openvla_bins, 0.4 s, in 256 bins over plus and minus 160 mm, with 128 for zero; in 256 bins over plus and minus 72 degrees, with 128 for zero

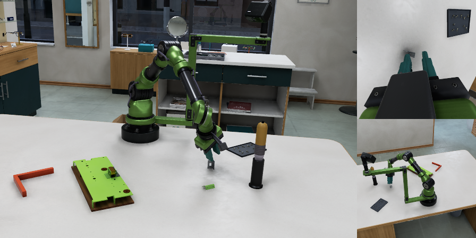R 127 128 1400, 22 64 74, 70 -63 34, 27. Camera 612, 4 -95 -31

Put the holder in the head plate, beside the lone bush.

122 128 130 109 121 80 106
